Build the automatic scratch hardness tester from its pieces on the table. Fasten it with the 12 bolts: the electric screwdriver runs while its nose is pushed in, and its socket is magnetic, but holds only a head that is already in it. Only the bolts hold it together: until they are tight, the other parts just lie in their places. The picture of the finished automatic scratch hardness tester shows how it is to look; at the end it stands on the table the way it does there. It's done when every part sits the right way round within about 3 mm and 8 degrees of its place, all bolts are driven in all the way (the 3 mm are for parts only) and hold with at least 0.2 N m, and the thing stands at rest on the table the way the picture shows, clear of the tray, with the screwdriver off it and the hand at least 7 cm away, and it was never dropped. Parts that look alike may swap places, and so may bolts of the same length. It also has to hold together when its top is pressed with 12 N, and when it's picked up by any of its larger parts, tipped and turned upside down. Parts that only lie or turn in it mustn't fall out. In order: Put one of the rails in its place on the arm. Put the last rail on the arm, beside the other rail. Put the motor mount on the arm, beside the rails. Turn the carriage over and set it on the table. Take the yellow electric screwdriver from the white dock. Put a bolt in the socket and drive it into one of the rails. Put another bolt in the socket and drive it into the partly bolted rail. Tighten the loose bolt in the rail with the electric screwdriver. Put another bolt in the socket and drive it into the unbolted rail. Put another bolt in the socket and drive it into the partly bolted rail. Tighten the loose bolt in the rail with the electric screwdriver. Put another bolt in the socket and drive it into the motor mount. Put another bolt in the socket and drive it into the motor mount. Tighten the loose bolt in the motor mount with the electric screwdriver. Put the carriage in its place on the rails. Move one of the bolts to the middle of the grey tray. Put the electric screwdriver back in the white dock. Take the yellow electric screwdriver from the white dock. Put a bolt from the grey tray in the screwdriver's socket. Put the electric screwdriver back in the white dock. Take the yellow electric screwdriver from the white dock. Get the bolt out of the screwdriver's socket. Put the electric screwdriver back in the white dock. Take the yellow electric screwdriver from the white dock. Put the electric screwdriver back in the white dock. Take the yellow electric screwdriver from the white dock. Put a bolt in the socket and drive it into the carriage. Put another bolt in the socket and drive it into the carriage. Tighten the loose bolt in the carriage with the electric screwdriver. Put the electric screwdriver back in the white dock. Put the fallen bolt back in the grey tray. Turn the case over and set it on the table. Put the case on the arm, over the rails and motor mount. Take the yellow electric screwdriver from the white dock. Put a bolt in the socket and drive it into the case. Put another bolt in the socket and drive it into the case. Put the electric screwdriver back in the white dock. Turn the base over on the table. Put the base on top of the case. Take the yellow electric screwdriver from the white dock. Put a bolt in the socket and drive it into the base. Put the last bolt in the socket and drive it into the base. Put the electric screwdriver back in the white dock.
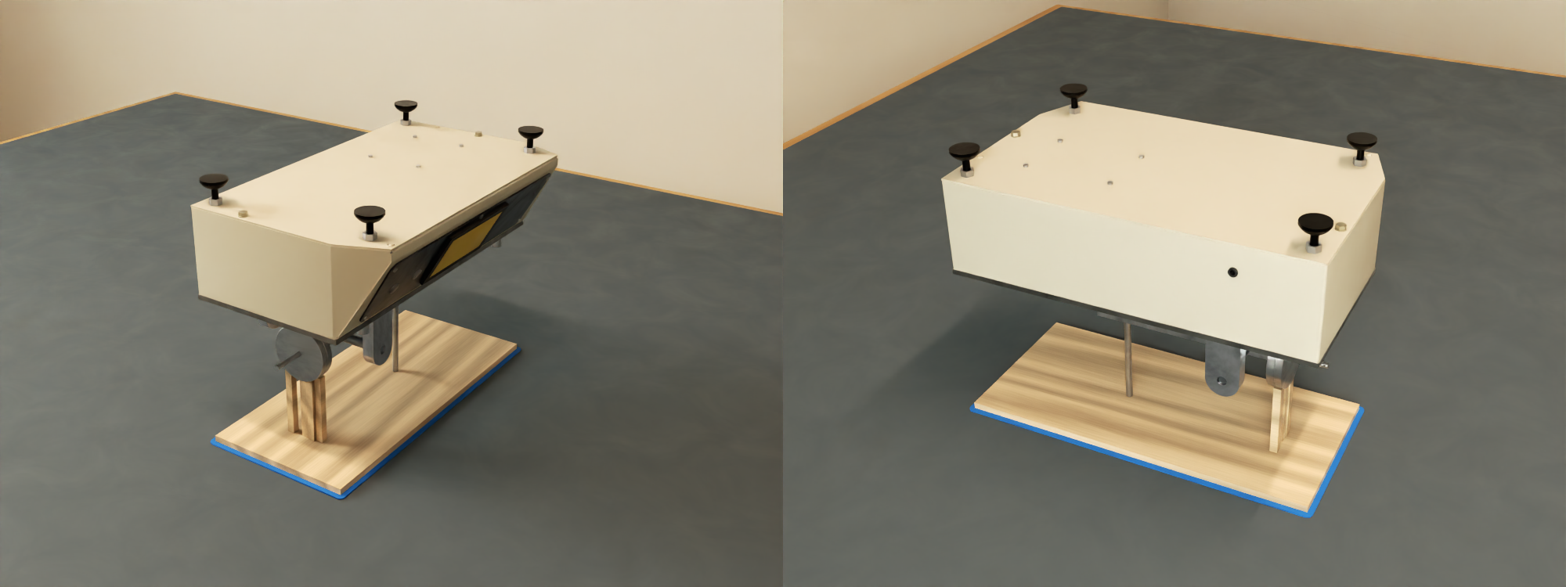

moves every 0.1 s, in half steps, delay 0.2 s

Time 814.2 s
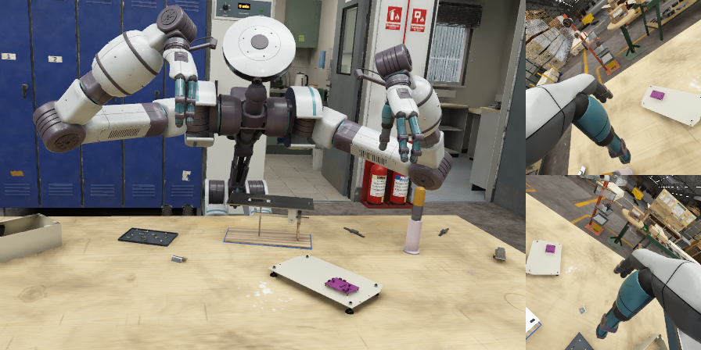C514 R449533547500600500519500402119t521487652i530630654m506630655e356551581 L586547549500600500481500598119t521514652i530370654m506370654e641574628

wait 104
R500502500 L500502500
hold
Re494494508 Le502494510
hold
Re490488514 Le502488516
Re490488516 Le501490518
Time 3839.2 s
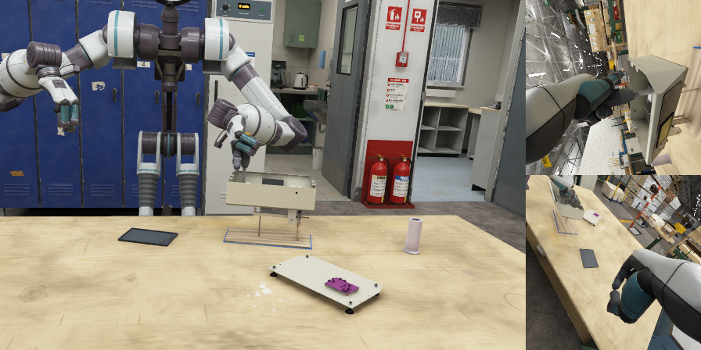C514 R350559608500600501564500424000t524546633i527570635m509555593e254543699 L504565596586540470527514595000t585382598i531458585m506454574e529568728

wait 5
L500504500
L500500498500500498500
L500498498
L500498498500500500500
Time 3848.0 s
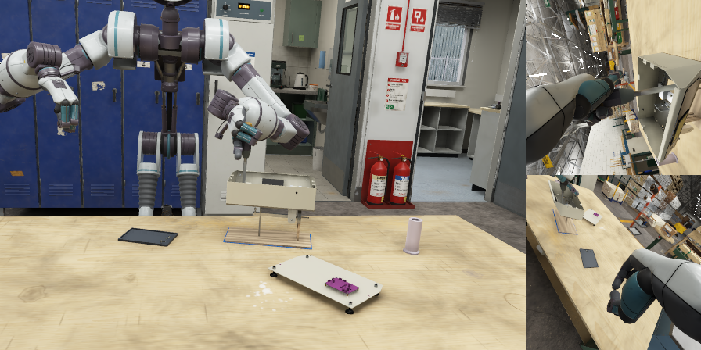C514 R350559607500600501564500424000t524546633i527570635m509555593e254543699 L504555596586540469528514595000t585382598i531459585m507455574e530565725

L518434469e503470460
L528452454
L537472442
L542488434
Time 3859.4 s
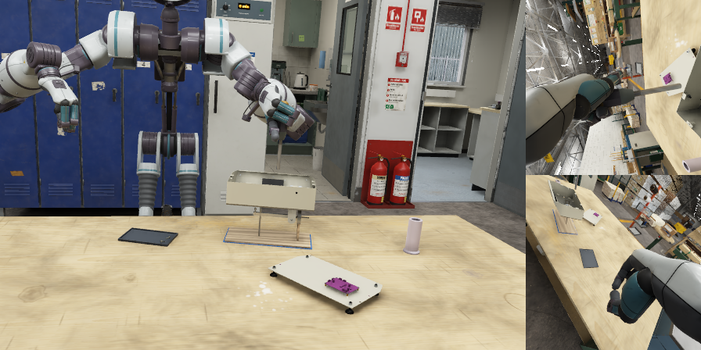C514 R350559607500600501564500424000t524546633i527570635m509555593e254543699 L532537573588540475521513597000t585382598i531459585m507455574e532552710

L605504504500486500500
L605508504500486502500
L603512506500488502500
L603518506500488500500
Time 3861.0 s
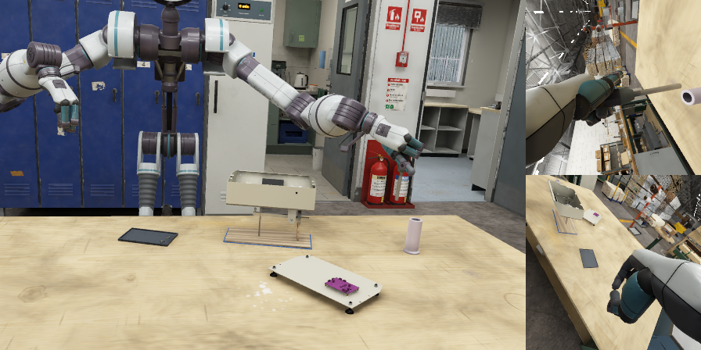C514 R350559607500600501564500424000t524546633i527570635m509555593e254543699 L620556580591540513481512597000t585382598i531459585m507455574e540542710

L538522501
L518510499
L506504501500500500500
L500498500
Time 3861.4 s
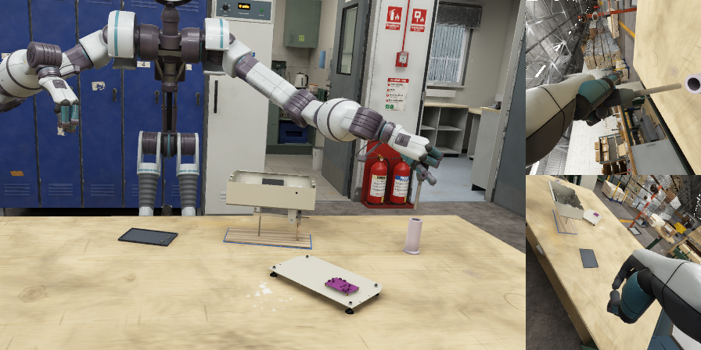C514 R350559607500600501564500424000t524546633i527570635m509555593e254543699 L632561580590541518476512596000t585382598i531459585m507455574e538538704

hold
hold
hold
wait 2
L498498500498500502500
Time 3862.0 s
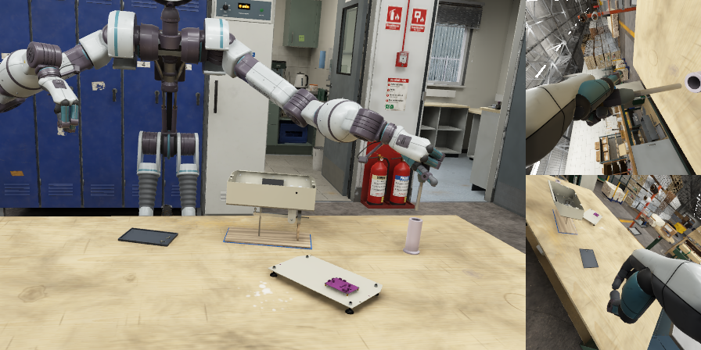C514 R350559607500600501564500424000t524546633i527570635m509555593e254543699 L632562580590540518476512596000t585382598i531459585m507455574e538538703

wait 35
L500500500
L500508500
L502518500500500500500
L502534500
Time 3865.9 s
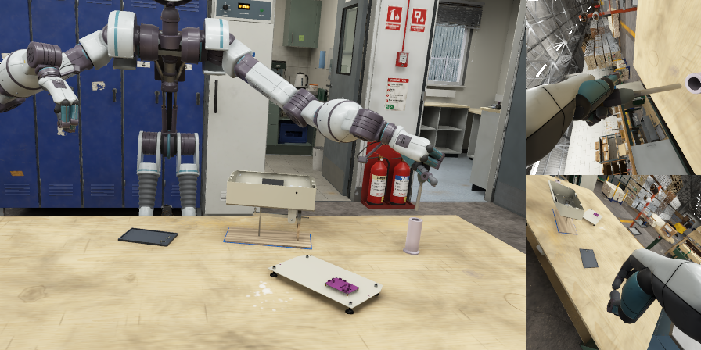C514 R350559607500600501564500424000t524546633i527570635m509555593e254543699 L632562580590541517476513596000t585382598i531459585m507455574e538538703

L502550502
L500562502
L500566502
L500564500
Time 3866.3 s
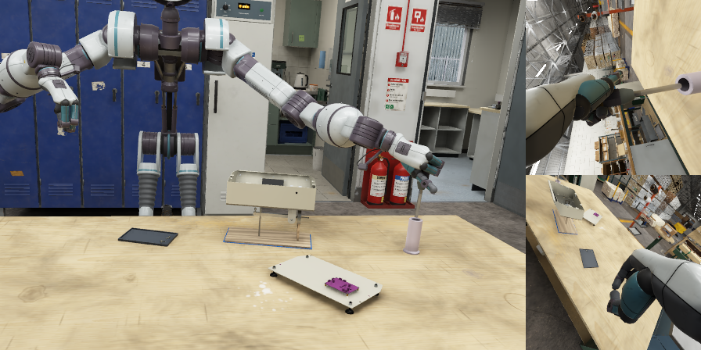C514 R350559607500600501564500424000t524546633i527570635m509555593e254543699 L633569580590540517475513596000t585382598i531459585m507455574e536540702

L498560498
L498550498
L498538500
L500524502
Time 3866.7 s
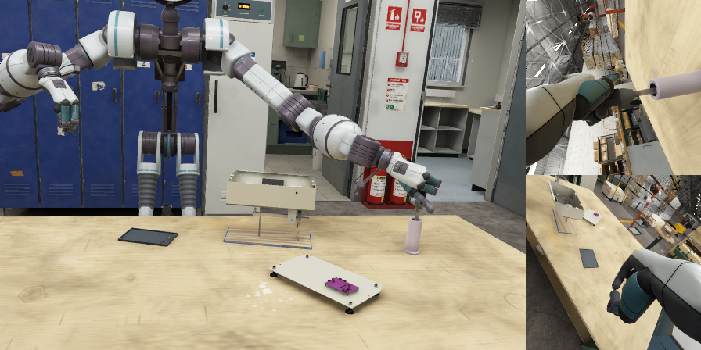C514 R350559607500600501564500424000t524546633i527570635m509555593e254543699 L633583581590540518475513596000t585382598i531459585m507455574e531542699

L500512502
L500504500
hold
hold
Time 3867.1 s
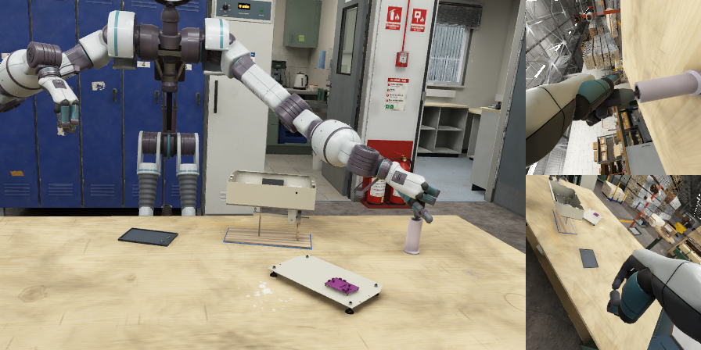C514 R350559607500600501564500424000t524546633i527570635m509555593e254543699 L633589581590540518475513596000t585382598i531459585m507455574e529543697

hold
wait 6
L500500500
L500502500
L500504500
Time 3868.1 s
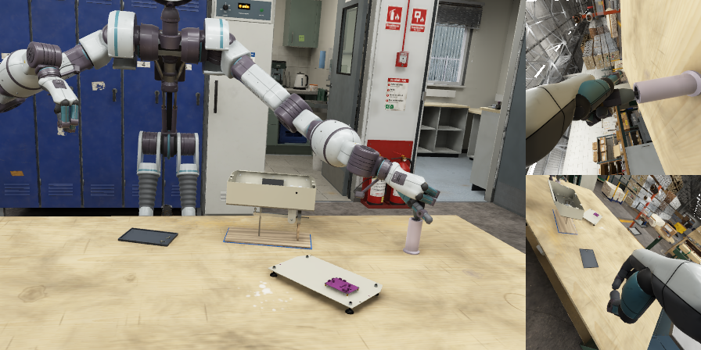C514 R350559607500600501564500424000t524546633i527570635m509555593e254543699 L633589580590540517476513596000t585382598i531459585m507455574e529543697

L500506500
L500508500
L498510500
L498510500
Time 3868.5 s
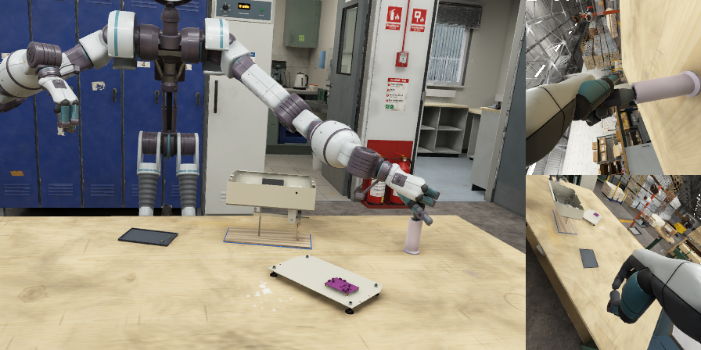C514 R350559607500600501564500424000t524546633i527570635m509555593e254543699 L633590580590540517476513596000t585382598i531459585m507455574e529543696

L500510500
L500508500498500500500
L502506500
L502506500500500500500
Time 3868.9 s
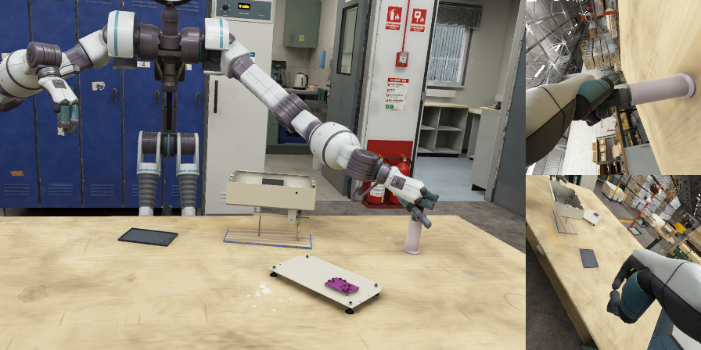C514 R350559607500600501564500424000t524546633i527570635m509555593e254543699 L632592580590540517476513596000t585382598i531459585m507455574e528543695

L500500500m501496495
L502500500
hold
hold
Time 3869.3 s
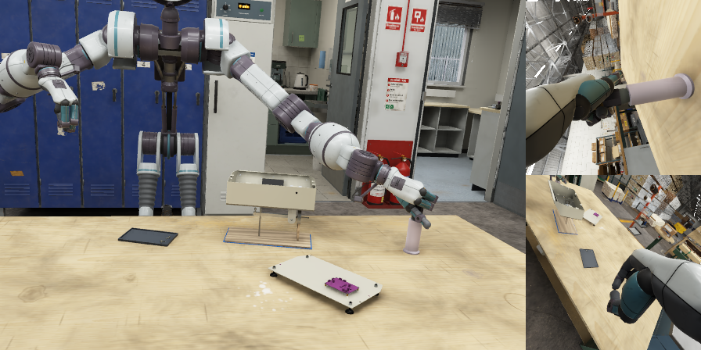C514 R350559607500600501564500424000t524546633i527570635m509555593e254543699 L632593580590541517476514596000t585382598i531459585m507455574e528543695

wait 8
Lt499500501
Li500497504m500497505
L504500501i500479529m500487535
Lt499500501i501454539m500455559
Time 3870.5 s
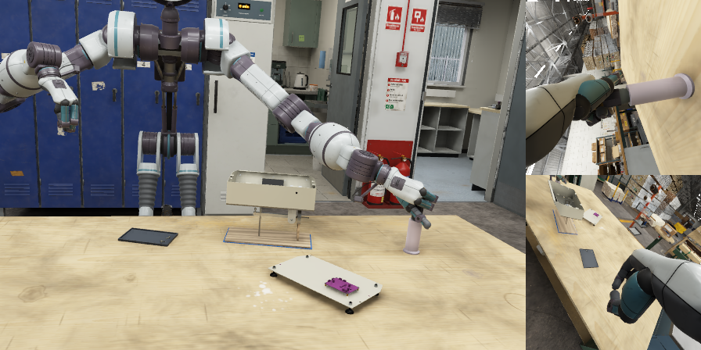C514 R350559607500600501564500424000t524546633i527570635m509555593e254543699 L632593580590541517476514596000t586383598i531459584m507455574e528543695

Li502445537m500442554
Lt499500500
Li501483507m500477508
Li501493501m500493501
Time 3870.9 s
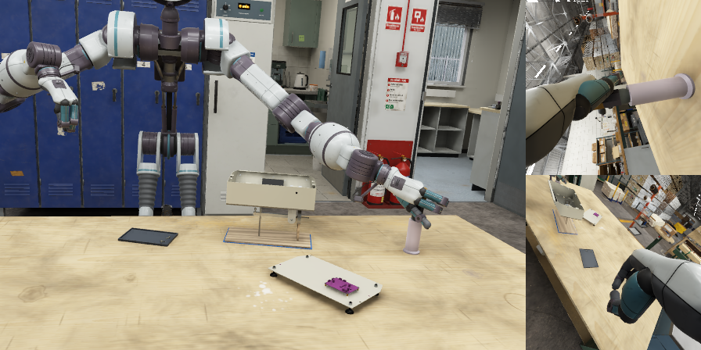C514 R349559607500600501564500424000t524546633i527570635m509555593e254543699 L632593580590541516476514596000t586383599i532412627m507409634e528543695

Lt498500500
hold
Lt498500500i500499500
L502502502500500498500
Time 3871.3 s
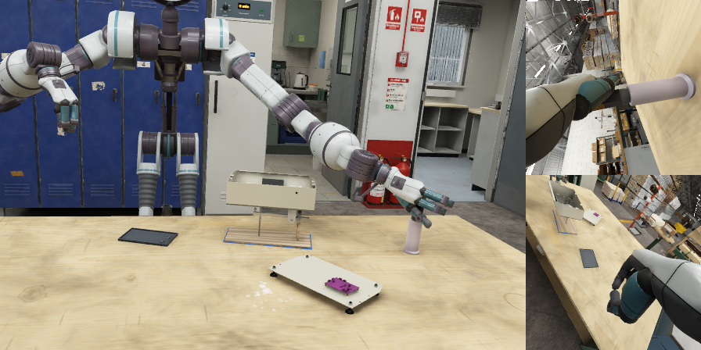C514 R350559607500600501564500424000t524546633i527570635m509555593e254543699 L632593580590541517476514596000t583382598i533400629m507395637e527543695

L502502502t499499500
Lt498499500
hold
Lt500500501
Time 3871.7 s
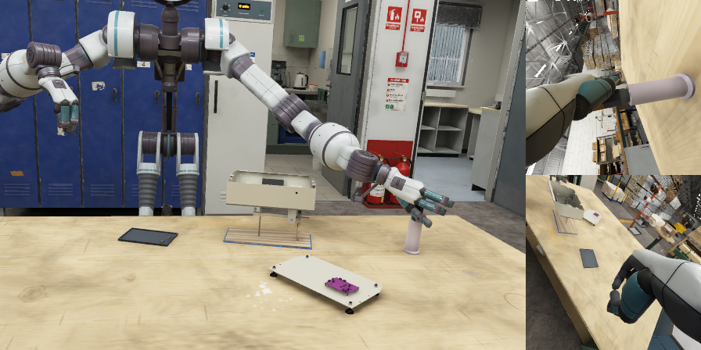C514 R350559607500600501564500424000t524546633i527570635m509555593e254543699 L632593580590540517476514596000t582382598i533399630m507395637e527543695

Lt500500501
Lt501500500
Lt501500500
Lt502500500
L502500500
L502500498
L501500496t498499500
Lt496499500
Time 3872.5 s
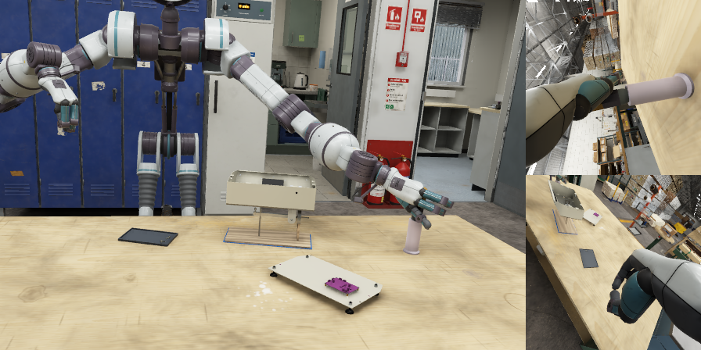C514 R350559607500600501564500424000t524546633i527570635m509555593e254543699 L632593580590540517476514596000t585382599i533399630m507395637e527543695

L499500496t496499500
L497500495t500501500
L495502495
L493500493
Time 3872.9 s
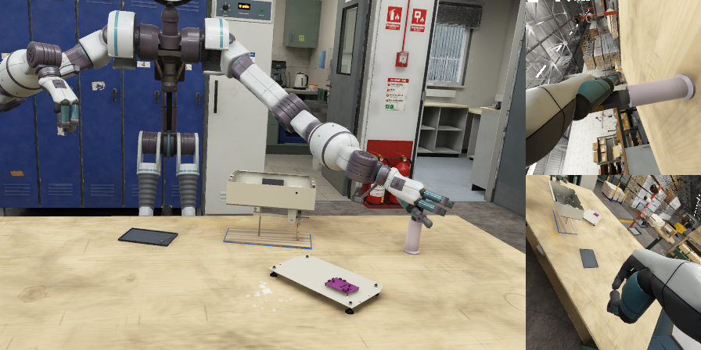C514 R350559607500600501564500424000t524546633i527570635m509555593e254543699 L632593579590540517476514596000t581381599i533399630m507395637e527543694

L490498490t501500500
L482496485
L475496479
L466490472
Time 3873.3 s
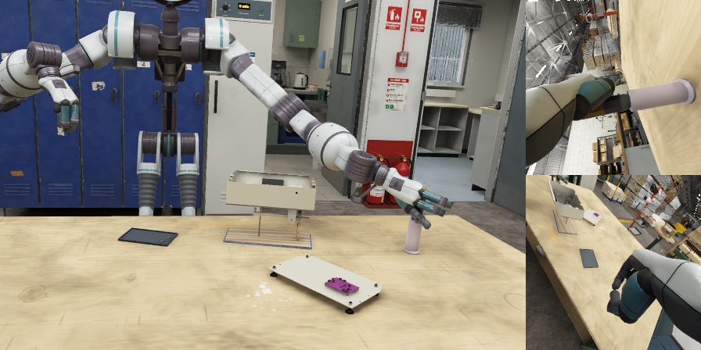C514 R350559607500600501564500424000t524546633i527570635m509555593e254543699 L631593578590540517476514596000t583382599i533399630m507395637e526542693

L459484468
L463482471
L473488479
L488494488
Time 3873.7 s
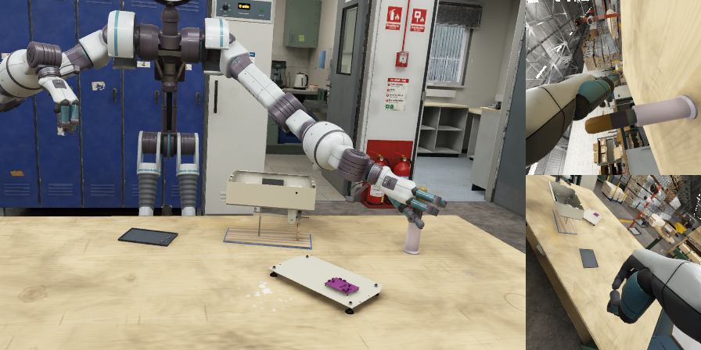C514 R350559607500600501564500424000t524546633i527570635m509555593e254543699 L623590572590540517476514596000t583382599i533399630m507395637e523542690

L497498495
hold
hold
hold
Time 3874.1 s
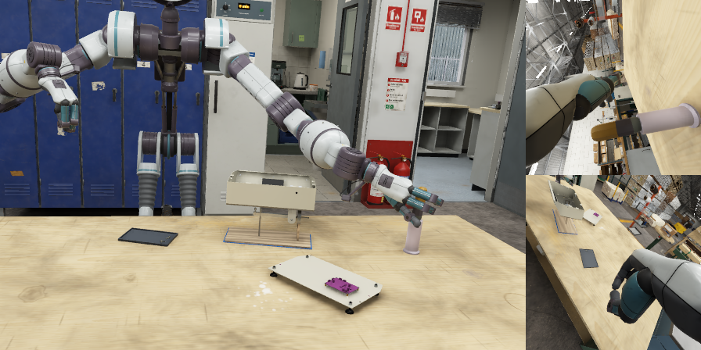C514 R350559607500600501564500424000t524546633i527570635m509555593e254543699 L621589570590540517476514596000t583382599i533399630m507395637e521541688

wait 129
L500494500
L500480500
L496462501500500502500
L484444509499502506500
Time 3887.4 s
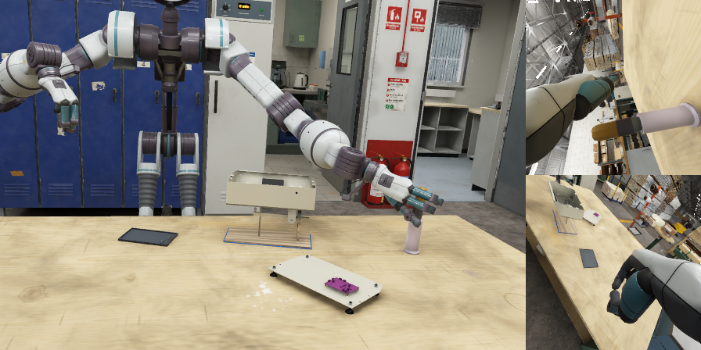C514 R350559607500600501564500424000t524546633i527570635m509555593e254543699 L621588570590540517476514596000t583382599i533399630m507395637e521542688

L466438520498506510500
L445446537497510516500
L425458546498512520500e550536594
L416470552498512524500
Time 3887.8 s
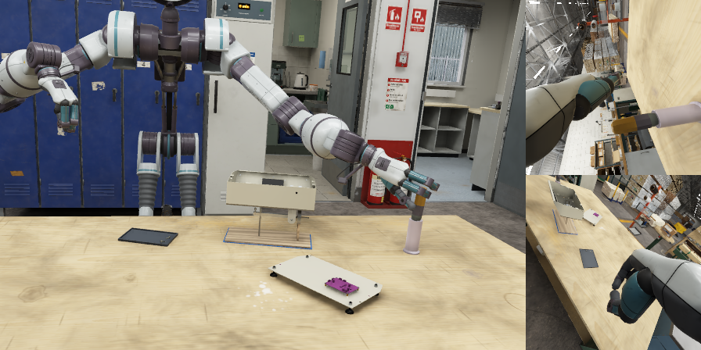C514 R350559607500600501564500424000t524546633i527570635m509555593e254543699 L615577572588545513479514597000t583382599i533399630m507395637e528546697

L411478553497512526500
L409484553499512526500
L409486553501514527500
L408488551501514527500
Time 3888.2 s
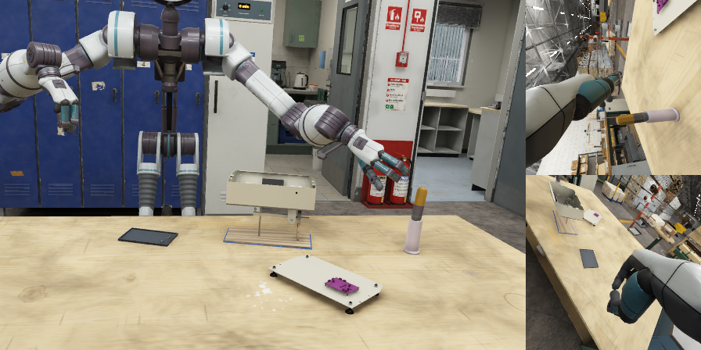C514 R350559607500600501564500424000t524546633i527570635m509555593e254543699 L597572583581559503487513598000t583382599i533399630m507395637e537553717

L408488551501512527500
L410488551503512529500e519500550
L410488551503512529500
L412488551503512527500
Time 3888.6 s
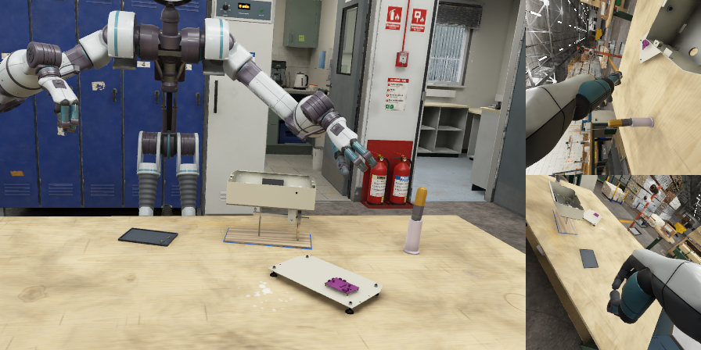C514 R350559607500600501564500424000t524546633i527570635m509555593e254543699 L577569593569573495496511599000t583382599i533399630m507395637e542555731

L410490549505514527500
L410486547507514528500
L410486549507514528500
L412488551507512528500
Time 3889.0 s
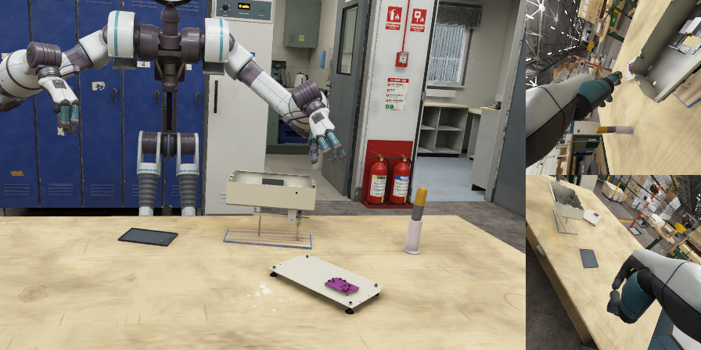C514 R350559607500600501564500424000t524546633i527570635m509555593e254543699 L557567604553584490505509600000t583382599i533399630m507395637e545555741

L412488551507512528500
L410488551509514528500
L408488549509514528500
L410490547510514526500
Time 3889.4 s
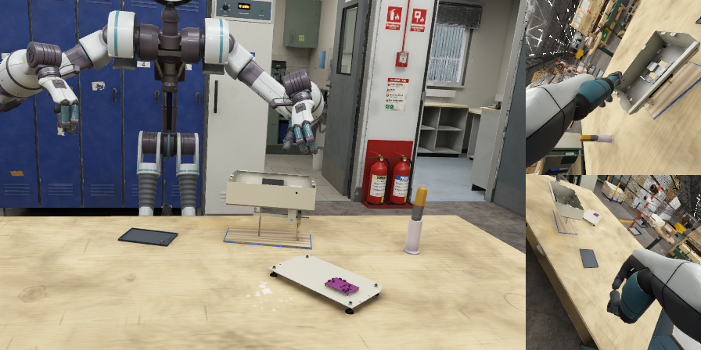C514 R350559607500600501564500424000t524546633i527570635m509555593e254543699 L537564615536593489514506599000t583382599i533399630m507395637e547555748

L410490547512514526500
L412490549512514526500
L414490548512512526500
L417488542512512524500
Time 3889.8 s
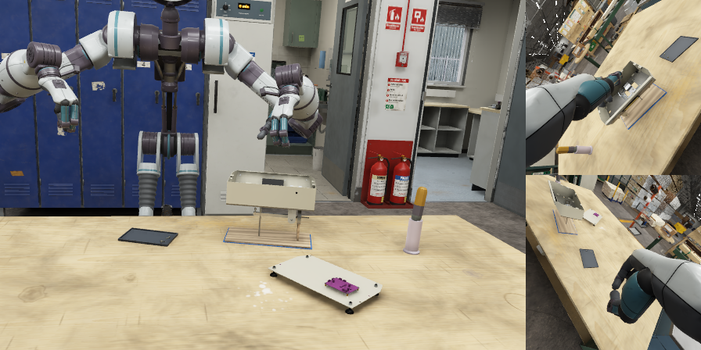C514 R350559607500600501564500424000t524546633i527570635m509555593e254543699 L517562625518598492524503597000t583382599i533399630m507395637e547557751

L429488534511512520500
L449492521509508516500
L469498513506504511500
L487500504
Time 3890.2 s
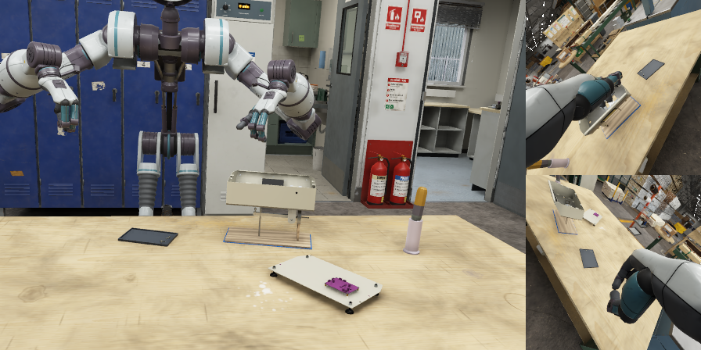C514 R350559607500600501564500424000t524546633i527570635m509555593e254543699 L500560634503600498533501594000t583382599i533399630m507395637e545558752

hold
hold
L500500500
hold
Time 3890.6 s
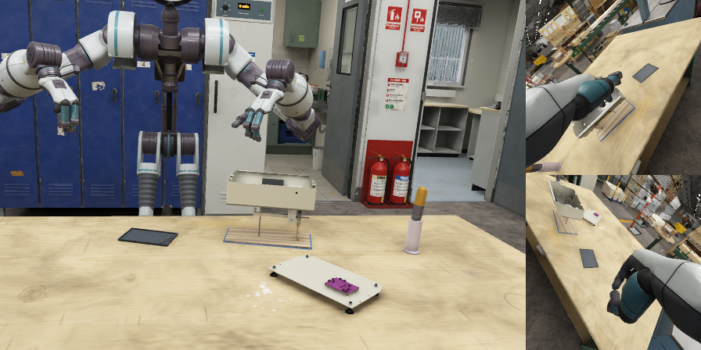C514 R350559607500600501564500424000t524546633i527570635m509555593e254543699 L498559635500600500534500594000t583382599i533399630m507395637e545559751

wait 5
B502502500
B506505500
B511509500
B515513500
B519517500
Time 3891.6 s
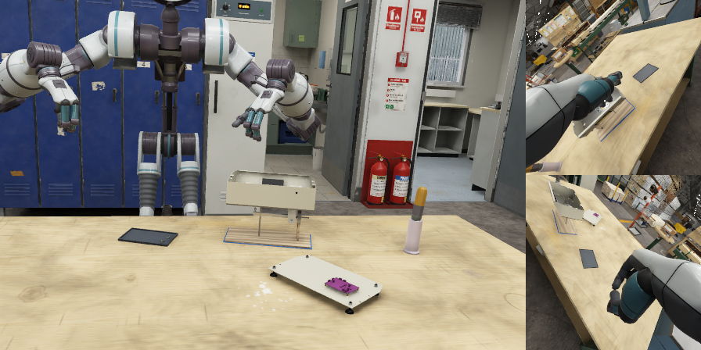C514 R350559607500600500564500424000t524546633i527570635m509555593e255543698 L498559635500600500534500594000t583382599i533399630m507395637e546559750

B523521500
B527524500
B530526500
B533529500
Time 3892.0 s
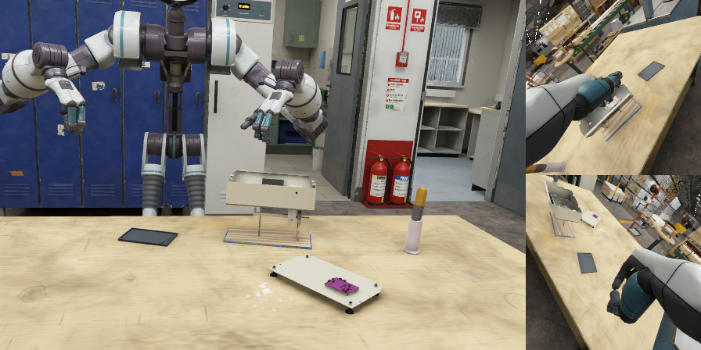C514 R358559600500600501564500424000t524546633i527570635m509555593e263543692 L506559628500600500534500594000t583382599i533399630m507395637e554559744

B536532499
B539534499
B541536500
B542537500
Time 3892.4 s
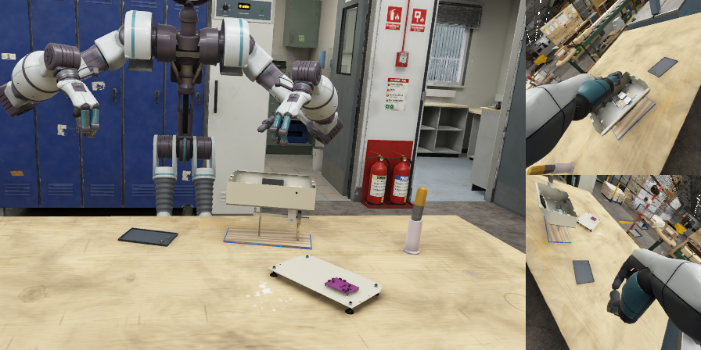C514 R373559589500600501564500423000t524546633i527570635m509555593e277543681 L521559616500600500534500594000t583382599i533399630m507395637e568559732

B543538500
B544539500
B545540500
B545540499
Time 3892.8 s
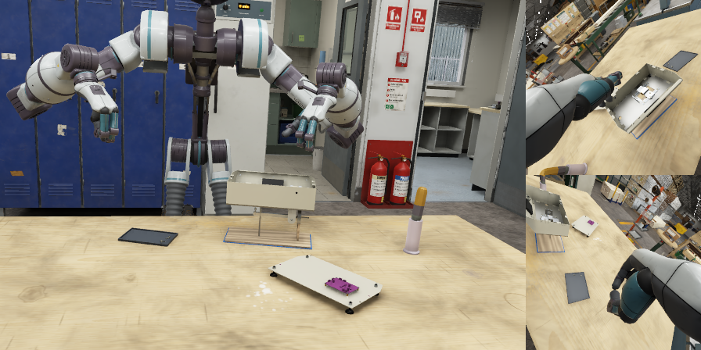C514 R391559574500600501564500423000t524546633i527570635m509555593e296543666 L539559601500600500534500594000t583382599i533399630m507395637e586559717

B545539499
B544539500
B543538500
B541536500
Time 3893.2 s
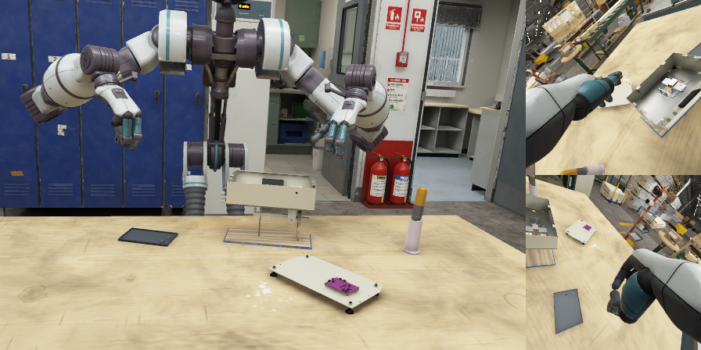C514 R411559558500600501564500423000t524546633i527570635m509555593e316543650 L559559585500600500534500594000t583382599i533399630m507395637e606559701

B538534500
B536532500
B533529500
B530526500
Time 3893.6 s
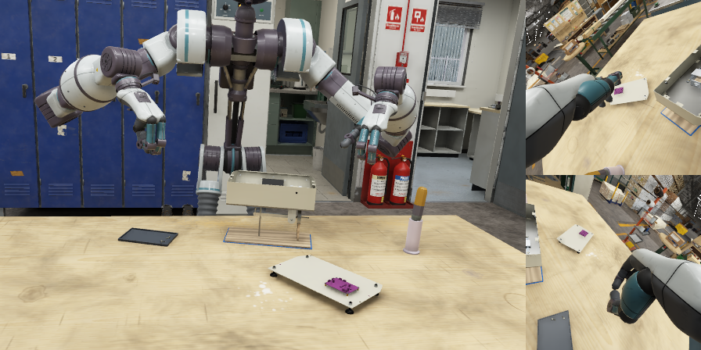C514 R430559543500600501564501423000t524546633i527570635m509555593e334543636 L578560571500600500534500594000t583382599i533399630m507395637e625559687

B527523500
B523520500
B519517500
B515514500
